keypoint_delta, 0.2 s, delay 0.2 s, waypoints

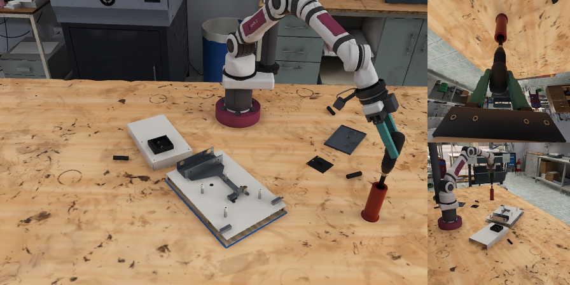R 442 577 758, 48 82 -30, 53 0 85, 37. Camera 815, 0 60 80, 100 0 0

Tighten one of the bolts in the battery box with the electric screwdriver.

R480423497504501507494501490
